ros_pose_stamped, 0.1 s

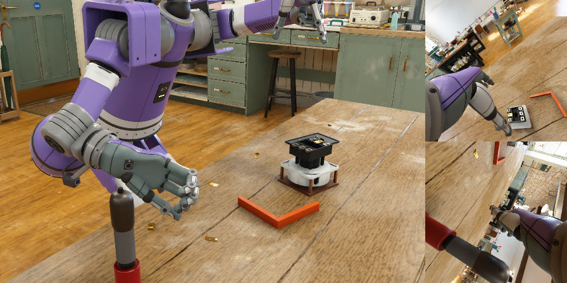R 512 -539 931, 81 -50 -32, 49 87 -12, 0, tips 64 95 80, 23 80 105, 4 84 111, -13 78 106. L 484 -25 1133, 0 0 -100, -100 0 0, 72, tips 15 12 123, 15 -105 124, 6 -44 74, -10 -40 66. Base. Camera 888 -944 1254, -54 77 -36, 82 57 0
right_pose: {position: {x: 0.5117, y: -0.5388, z: 0.9309}, orientation: {x: 0.171, y: 0.794, z: -0.195, w: 0.550}}
right_gripper: {position: 0.0000}
right_thumb: {thumb_x: 0.0644, thumb_y: 0.0954, thumb_z: 0.0802}
right_index: {index_x: 0.0228, index_y: 0.0804, index_z: 0.1050}
right_middle: {middle_x: 0.0045, middle_y: 0.0840, middle_z: 0.1106}
right_ring: {ring_x: -0.0134, ring_y: 0.0784, ring_z: 0.1057}
left_pose: {position: {x: 0.4835, y: -0.0250, z: 1.1329}, orientation: {x: 0.706, y: -0.708, z: 0.001, w: 0.002}}
left_gripper: {position: 0.0716}
left_thumb: {thumb_x: 0.0151, thumb_y: 0.0123, thumb_z: 0.1230}
left_index: {index_x: 0.0151, index_y: -0.1052, index_z: 0.1238}
left_middle: {middle_x: 0.0060, middle_y: -0.0435, middle_z: 0.0743}
left_ring: {ring_x: -0.0097, ring_y: -0.0405, ring_z: 0.0660}
base: {forward: 0.0000, left: 0.0000, turn_left: 0.000}

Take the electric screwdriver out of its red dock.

right_pose: {position: {x: 0.5105, y: -0.5544, z: 0.9210}, orientation: {x: 0.169, y: 0.792, z: -0.196, w: 0.553}}
right_thumb: {thumb_x: 0.0641, thumb_y: 0.0955, thumb_z: 0.0806}
right_index: {index_x: 0.0229, index_y: 0.0805, index_z: 0.1050}
right_middle: {middle_x: 0.0045, middle_y: 0.0841, middle_z: 0.1107}
right_ring: {ring_x: -0.0133, ring_y: 0.0785, ring_z: 0.1057}
left_pose: {position: {x: 0.4835, y: -0.0249, z: 1.1325}, orientation: {x: 0.706, y: -0.708, z: 0.000, w: 0.002}}
left_gripper: {position: 0.0714}
left_thumb: {thumb_x: 0.0150, thumb_y: 0.0120, thumb_z: 0.1231}
left_index: {index_x: 0.0158, index_y: -0.1057, index_z: 0.1242}
left_middle: {middle_x: 0.0060, middle_y: -0.0438, middle_z: 0.0743}
left_ring: {ring_x: -0.0099, ring_y: -0.0403, ring_z: 0.0658}
base: {forward: 0.0000, left: 0.0001, turn_left: 0.000}
